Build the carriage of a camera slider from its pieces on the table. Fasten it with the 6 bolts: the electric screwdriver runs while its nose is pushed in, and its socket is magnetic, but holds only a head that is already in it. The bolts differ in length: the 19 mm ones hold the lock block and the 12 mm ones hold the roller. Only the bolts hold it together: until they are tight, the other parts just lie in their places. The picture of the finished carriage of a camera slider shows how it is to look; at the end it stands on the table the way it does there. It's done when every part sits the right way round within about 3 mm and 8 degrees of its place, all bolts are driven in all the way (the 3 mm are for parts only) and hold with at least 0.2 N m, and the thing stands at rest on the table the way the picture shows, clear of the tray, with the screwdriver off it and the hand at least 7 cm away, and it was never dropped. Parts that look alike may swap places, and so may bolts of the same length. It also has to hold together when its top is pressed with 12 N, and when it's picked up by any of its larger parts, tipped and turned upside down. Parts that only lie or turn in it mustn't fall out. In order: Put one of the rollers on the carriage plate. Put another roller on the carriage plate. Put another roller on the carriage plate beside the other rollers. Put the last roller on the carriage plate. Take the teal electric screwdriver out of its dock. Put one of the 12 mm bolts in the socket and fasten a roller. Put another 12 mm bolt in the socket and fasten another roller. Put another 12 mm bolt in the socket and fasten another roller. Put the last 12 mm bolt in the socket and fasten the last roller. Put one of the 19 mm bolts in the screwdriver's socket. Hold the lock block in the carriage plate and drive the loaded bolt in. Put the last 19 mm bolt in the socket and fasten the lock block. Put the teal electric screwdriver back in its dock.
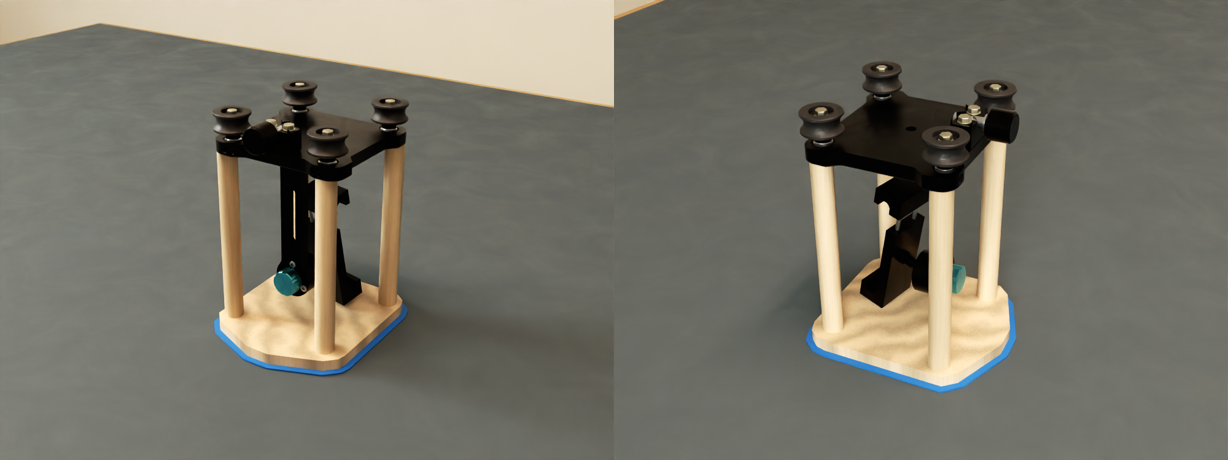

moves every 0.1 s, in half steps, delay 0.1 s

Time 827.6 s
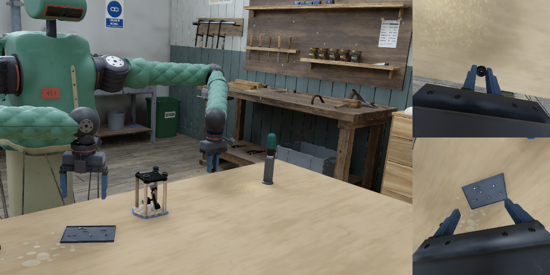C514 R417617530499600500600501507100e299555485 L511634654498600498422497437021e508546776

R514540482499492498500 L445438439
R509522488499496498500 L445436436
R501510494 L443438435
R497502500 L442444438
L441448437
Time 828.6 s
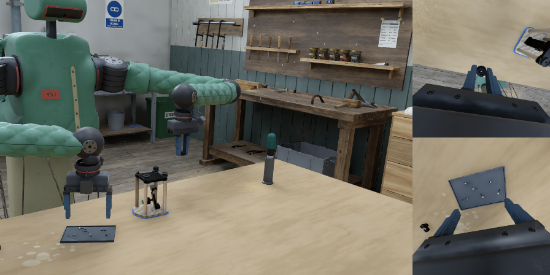C514 R421629524499600500599501516100e302559485 L479607617498600499422498437021e527560733

L429502420
L429498421499500498500
L430498422
L429498420
L433496423
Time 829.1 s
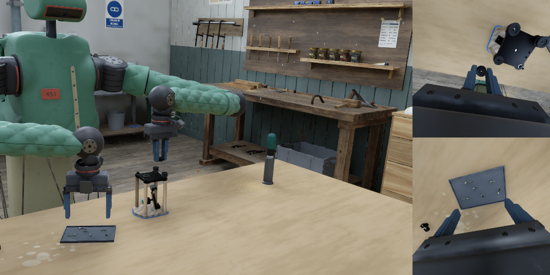C514 R421629523499600500599501516100e302558485 L461607595499600499422498437021e530569699

L440496432
L454500447e486512416
L468506466
L483508483
L494508495
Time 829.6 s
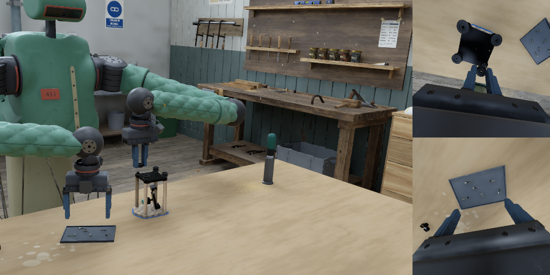C514 R421629523499600500599501516100e302558485 L447608579499600499422498437021e528573674

L500504500
L501502502
hold
hold
L498498501
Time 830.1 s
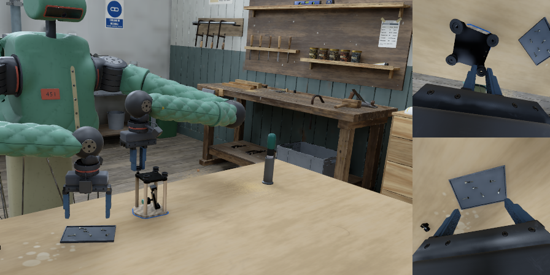C514 R421629523499600500599501516100e302558485 L447610578498600498422498437021e527574673

hold
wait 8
L500502503
L500506503
L497506502
L497504502
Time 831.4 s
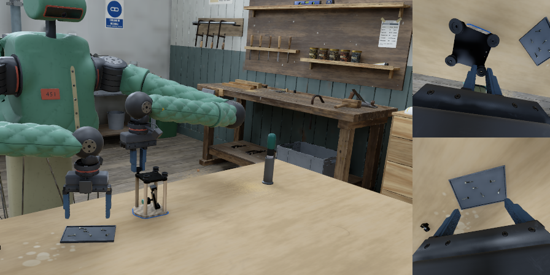C514 R421629523499600500599501516100e302558485 L447611578498600498422498437021e527575673

L500502503
L500504503
L500504503
L498504501
L498504501
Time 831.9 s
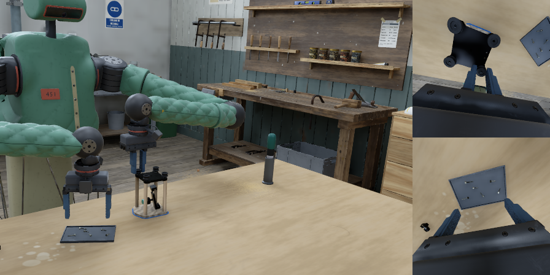C514 R421629523499600500599501516100e302558485 L447613578498600498422498437021e527576673

L498504501
hold
L498498501
hold
hold
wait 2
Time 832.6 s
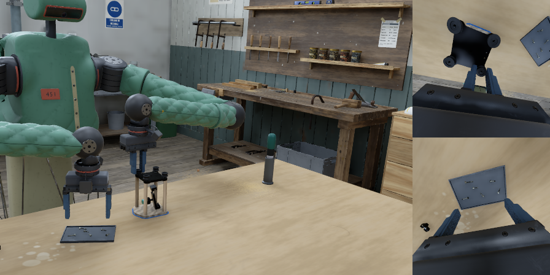C514 R421629523499600500599501516100e302558485 L447613578499600498422498437021e527576673

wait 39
L498498501500500500514
L498498501500500500513
hold
hold
hold
L500494503
L498488501
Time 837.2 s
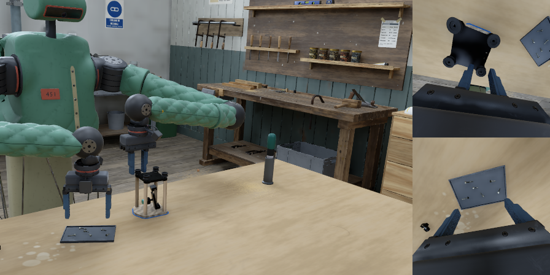C514 R421629523499600500599501516100e302558485 L447613578498600498422498437034e527576673

L498478501
L500472503
L509466508
L519464516500500500528
L536470526
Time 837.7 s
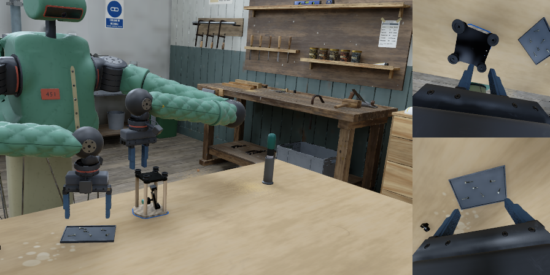C514 R421629523499600500599501516100e302558485 L447608578499600498422498437034e527573673

L553476535
L572480547
L581482557
L585480559
L583480556e502472598
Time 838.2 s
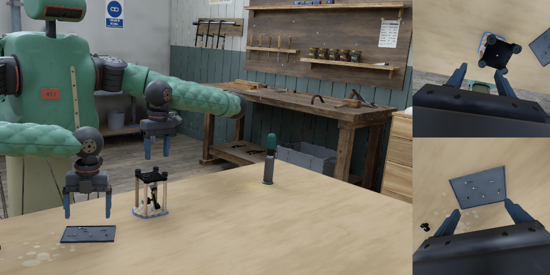C514 R421629523499600500599501516100e302558485 L464601589498600498422498437062e531568694

L585480554
L586482556
L587482558
L587480558
L586480556
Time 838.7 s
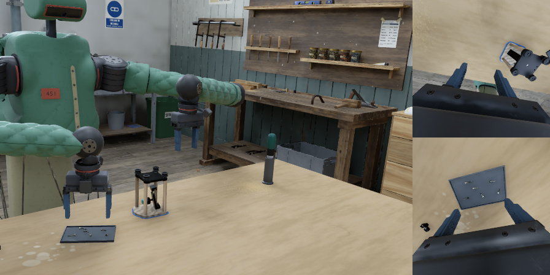C514 R421629524499600500599501516100e302558485 L487597604498600498422497437062e530560722

L586480556
L585480559
L585478559
L585478559
L582480554
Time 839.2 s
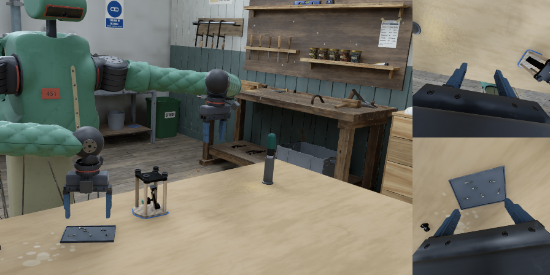C514 R421629524499600500599501516100e302558485 L512592620498600498422497437062e524554745

L585480554
L583480556
L584478557
L586476556
L589474556
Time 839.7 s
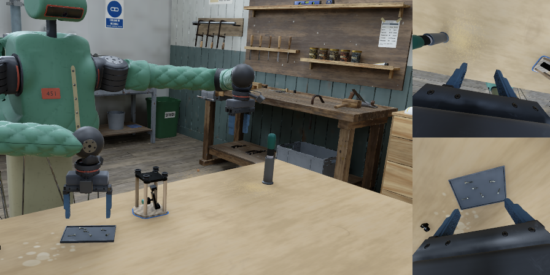C514 R421629524499600500599501516100e301558485 L535588635498600498422497437062e518549760

L585478554
L585482554
L583484556
L575484552
L570486548
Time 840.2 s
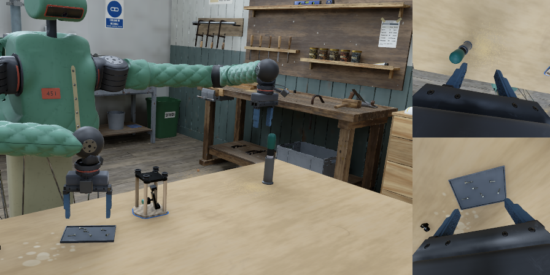C514 R421629524499600500599501516100e301558485 L559583650498600498422497437062e514545767

L556494539
L536504526
L518512514
L505514506
L497510502
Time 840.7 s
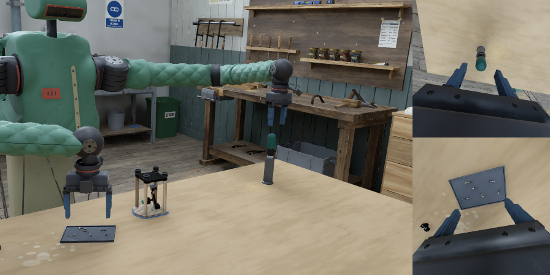C514 R421629524499600500599501516100e301558485 L573583659498600498422497437062e512545769

L496504501
L496500501
hold
hold
hold
hold
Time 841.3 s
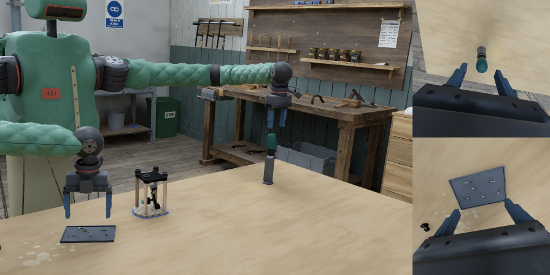C514 R421629524499600500599501516100e301558485 L573586659498600498422498437062e512545770

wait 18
L496500501
L494504502
L491512504
L486522508
L486532508
L488538507
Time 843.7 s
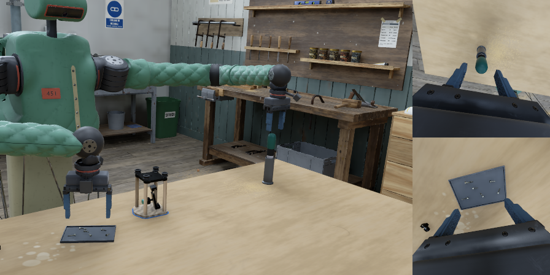C514 R421629524499600500599501516100e301558485 L571589660498600498422498437062e511544772

L489544505
L494546502
L497542500
L497538500
L497526500
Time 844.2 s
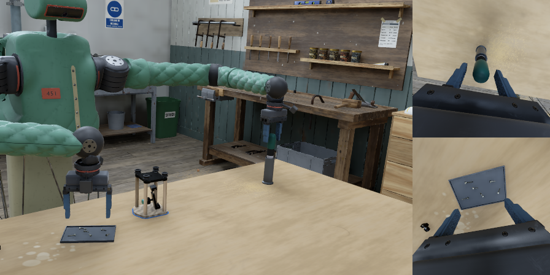C514 R421629524499600500599501516100e301558485 L570602661498600498422498437062e510545773

L496514501
L496506501
hold
hold
L498496501500500500460
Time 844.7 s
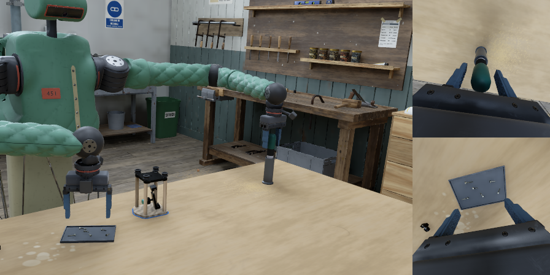C514 R421629524499600500599501516100e301558485 L570607661498600498422498437062e510545773

L498496501500500500460
L497496500500500500460
L497496500500500500460
L497496500500500500490
L497496500500500500490
L497496500500500500490
hold
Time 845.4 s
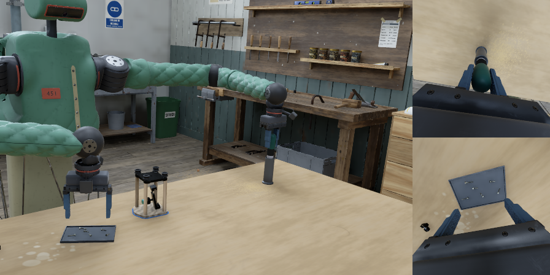C514 R421629524499600500599501516100e301558485 L570607661498600499422498437034e510545773

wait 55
R498498501500498500460
R500498503500492500460 L497490500
R504500505499482498460 L497484500
R507502510500466497460 L496470501
R512502513500452497460 L496454501
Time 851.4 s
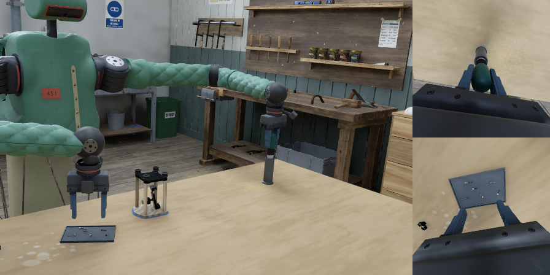C514 R422629524500600500597501523060e302558485 L570606661498600498422498437034e510545773

R516504518499440496460 L497438500
R521504522499432496460 L499426498
R522506523498428497500 L498416501
R524506522498426497500 L496410501
R523508521496428495465e537496500 L488416497
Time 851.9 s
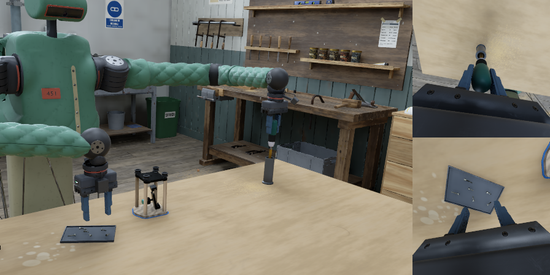C514 R427631529502600500569499572046e308559485 L570589661498600498422498437034e510544773

R521508519496430495500 L479424488e513498478
R516506515498436497500e531500502 L463440473
R515506514498444497500 L445452459e519496471
R508516511496458498500e522516503 L428476449
R506506505498474497500 L421478444e521500465
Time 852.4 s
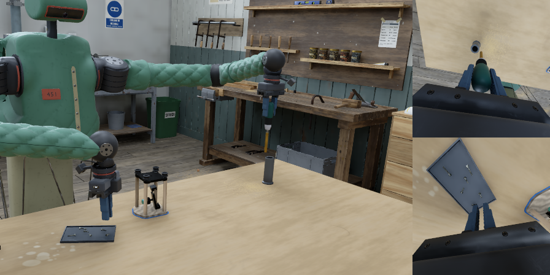C514 R433635534505600500514500599011e314557486 L562573656498600499422498437034e513544769

R498518507500488500500 L415490441
R498508501499496498500 L415484436
R497508502 L415488436e529514444
R497502500500500500500e510508500 L417486434
R498498501 L417488437e530512436
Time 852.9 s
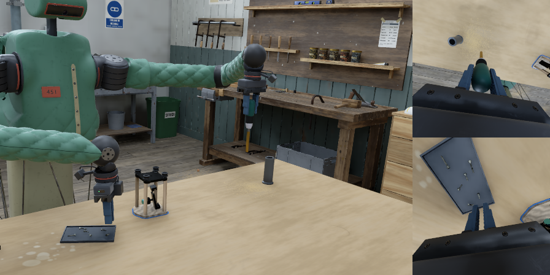C514 R434637535506600499501501600011e315558486 L543570641499600499422498437034e518545759

Re507512500 L415490436
L412484438e530500429
L412494441
L412484438
L413490440
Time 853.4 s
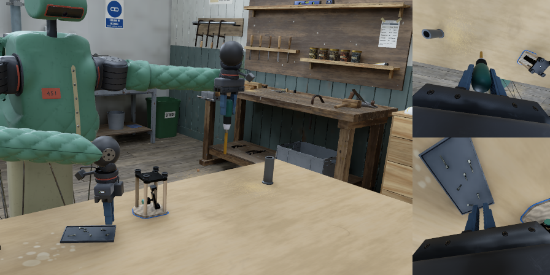C514 R434637535506600499501501600011e316559486 L518568622499600499422498437034e525548743

L413486440e526508407
Re507506500 L415484438e522486409
L414482437e520478406
L412482438e516466407
L412490441e513470406
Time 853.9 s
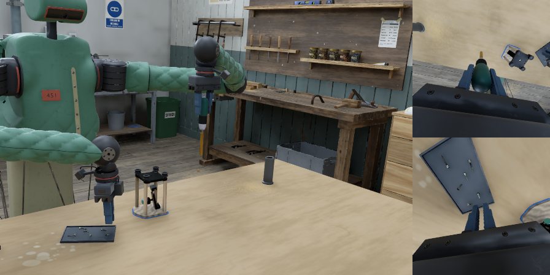C514 R434637535506600499501501600011e316559486 L496565605498600499422498437034e531546720

L419488443500500500500
L428492449e505482412
Re506514501 L442492458e502466432
L458488469
L469490481
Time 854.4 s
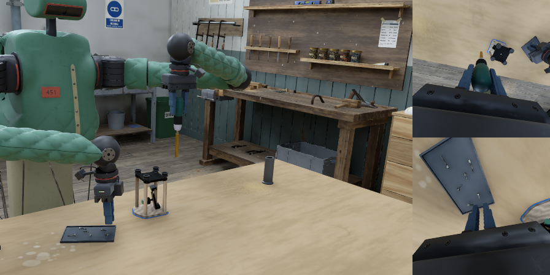C514 R434638535506600499501501600011e316558486 L476564590498600500422498437034e533537699

hold
hold
L498496501
hold
R497498500
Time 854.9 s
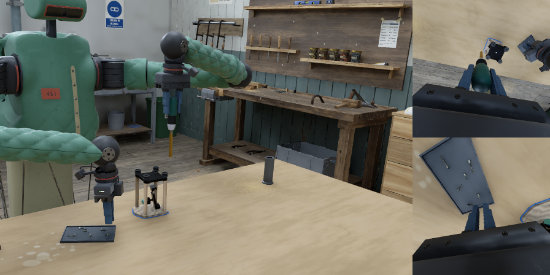C514 R434638535506600499501501600011e316559486 L472563588498600499422498437034e533536695

hold
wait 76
R497500500
R496504501500502500500
R493508500500504500500
R490514500500506500500
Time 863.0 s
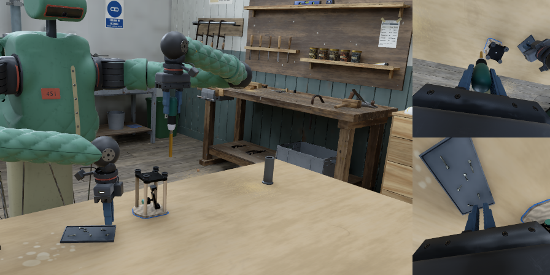C514 R434638535506600499502501600011e316559486 L472563588498600499422498437034e533536694

R490516500500506500500
R489516498500506500500
R490512497500506500500
R494508499
R497504500499502498500
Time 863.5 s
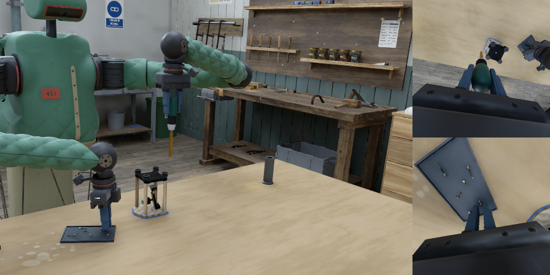C514 R432643535506600499507501600011e314562486 L472563588498600499422498437034e533536694

hold
hold
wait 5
R497498500503500500500
hold
R497500500
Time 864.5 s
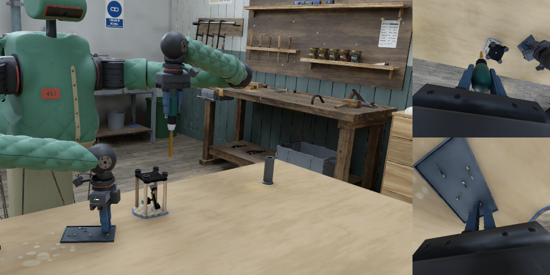C514 R432644535506600499508500600011e314562486 L472563588498600499422498437034e533536694

R498502501
R497502502
R497500502
R497500500
R497502500
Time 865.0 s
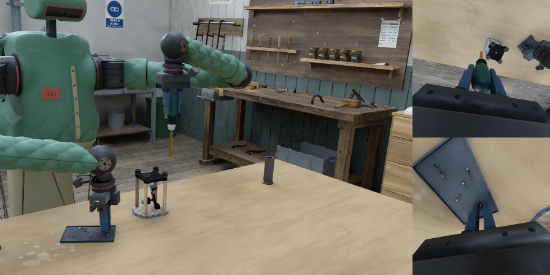C514 R432644535506600500508500600010e314563486 L472563588498600499422498437034e533536694

R498498501
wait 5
R497498500499500498489
hold
hold
hold
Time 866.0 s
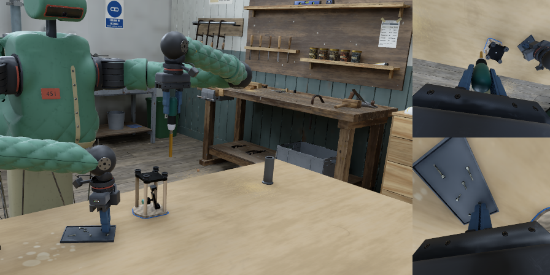C514 R432644535507600499508500600001e314563486 L472563588498600499422498437034e533536694

hold
hold
hold
hold
hold
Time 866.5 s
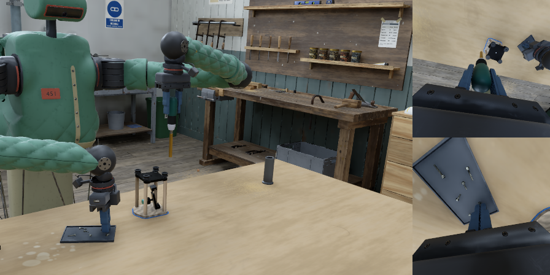C514 R432644535506600499508500600001e314563486 L472563588498600499422498437034e533536694

hold
hold
hold
hold
hold
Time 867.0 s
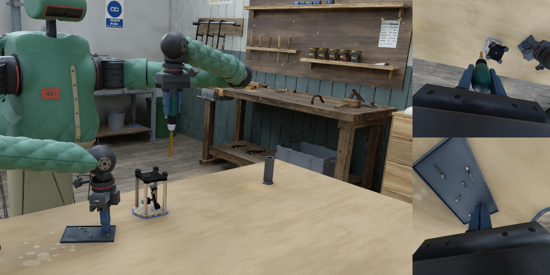C514 R432644535506600499508500600001e314563486 L472563588498600499422498437034e533536694

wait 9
R498496501
R498494501
R498490501
R498484501
R497478502502502499500
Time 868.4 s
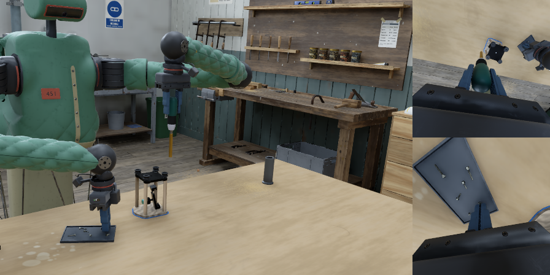C514 R432643535506600499508500600002e314562486 L472563588498600499422498437034e533536694

R497472502505510496500
R497468502508518494500
R498468504516532488500
R498470507524546482500
R498468507533556481500
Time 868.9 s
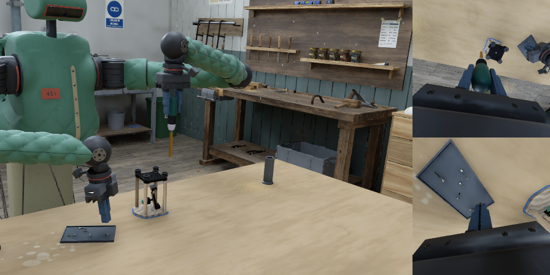C514 R432636536514599506527490596002e309562486 L472563588498600499422498437034e533536694

R498468507539562482500 L494496499
R498468507544564482500e434530509 L488494491
R499468508548562484500 L477492479
R499468508552560489500 L463492463
R498470507554558493500 L449494448
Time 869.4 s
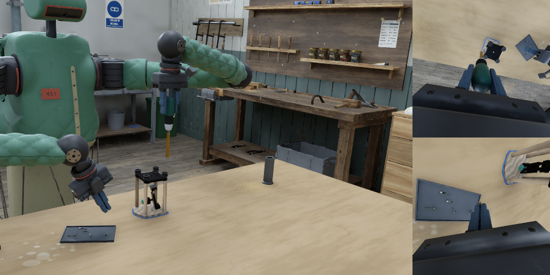C514 R432628537538588529569452555002e290569488 L469563585498600499422498437034e533536691

R498470507556554496500 L434492434
R497468510560552498500e453526514 L426490426e480490385
R498466511563548498500 L425492421
R498466511566544501500 L424494424498500501500
R499468513566540506500 L426494426
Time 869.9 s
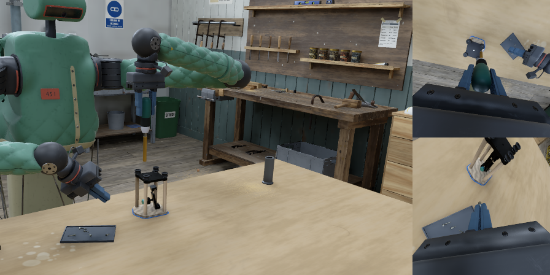C514 R431620539559565548579440485002e275575492 L451562565498600500422499437034e529533664

R501468512568536507500 L427494427
R501468512570534508500 L431494429e461494402
R498470511570528508500 L439496438
R500472510563522508500 L454500454
R502476509556516509500 L470506470
